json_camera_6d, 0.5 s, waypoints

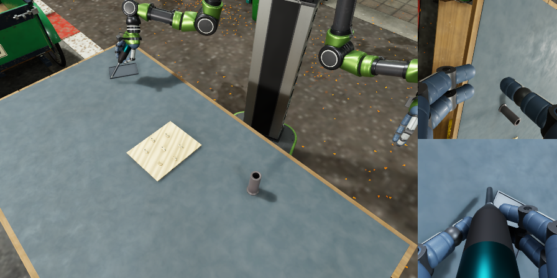R -419 -393 1424, -54 63 56, -66 -73 18, 21, tips 0 -20 144, 12 19 146, -12 16 146. L 613 4 937, -31 88 37, -50 18 -85, 26, tips 0 22 146, 12 -21 147, -12 -21 147. Base. Camera 992, 0 -63 -78
{"right": {"position": [-0.419, -0.393, 1.424], "rotation": [-0.522, 0.269, -0.809, -0.659, -0.730, 0.183], "gripper": 0.021, "thumb": [0.000, -0.020, 0.144], "index": [0.012, 0.019, 0.146], "middle": [-0.012, 0.016, 0.146]}, "left": {"position": [0.613, 0.004, 0.937], "rotation": [0.807, 0.447, -0.386, -0.503, 0.179, -0.845], "gripper": 0.026, "thumb": [0.000, 0.022, 0.146], "index": [0.012, -0.021, 0.147], "middle": [-0.012, -0.021, 0.147]}, "base": [0.000, 0.000, 0.000]}

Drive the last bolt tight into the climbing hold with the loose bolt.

{"right": {"position": [-0.466, -0.374, 1.364], "rotation": [-0.936, 0.265, -0.232, -0.351, -0.732, 0.583], "gripper": 0.006, "thumb": [0.000, -0.002, 0.137], "index": [0.012, 0.001, 0.139], "middle": [-0.012, 0.001, 0.140]}, "left": {"position": [0.612, 0.004, 0.937], "rotation": [0.807, 0.448, -0.385, -0.503, 0.180, -0.846], "gripper": 0.026, "thumb": [0.000, 0.022, 0.146], "index": [0.012, -0.020, 0.147], "middle": [-0.012, -0.021, 0.147]}, "base": [0.000, 0.000, 0.000]}
